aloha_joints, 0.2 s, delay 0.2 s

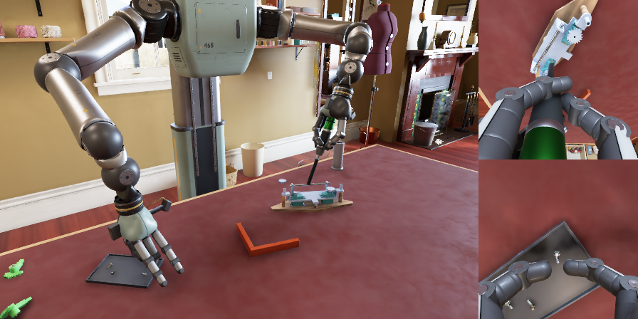R joints 44 59 -66 76 -63 -12 81, 489 -437 775, 5 9 -100, 96 28 7, 11, tips 0 -16 128, 23 102 130, 0 13 130, -23 102 130. L joints 76 53 -87 110 -63 0 -36, 493 148 960, 5 -41 -91, 100 1 5, 22, tips 0 10 145, 23 5 140, 0 -30 149, -23 2 142. Torso joints 819. Base. Camera 1122 -569 1256, -79 50 -35, 54 84 -2
[1.320, 0.924, -1.526, 1.920, -1.096, 0.008, -0.621, 0.18, 0.000, 0.010, 0.145, 0.023, 0.005, 0.140, 0.000, -0.030, 0.149, -0.023, 0.002, 0.142, 0.760, 1.037, -1.155, 1.327, -1.106, -0.212, 1.412, 0.09, 0.000, -0.016, 0.128, 0.023, 0.102, 0.130, 0.000, 0.013, 0.130, -0.023, 0.102, 0.130, 0.819, 0.000, 0.000, 0.000]

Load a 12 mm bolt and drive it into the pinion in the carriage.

[1.321, 0.923, -1.525, 1.920, -1.098, 0.009, -0.619, 0.06, 0.000, -0.014, 0.131, 0.023, 0.004, 0.140, 0.000, 0.008, 0.134, -0.023, 0.001, 0.142, 0.749, 1.013, -1.165, 1.286, -1.079, -0.210, 1.372, 0.09, 0.000, -0.016, 0.129, 0.023, 0.103, 0.129, 0.000, 0.014, 0.131, -0.023, 0.102, 0.129, 0.819, 0.000, 0.000, 0.000]
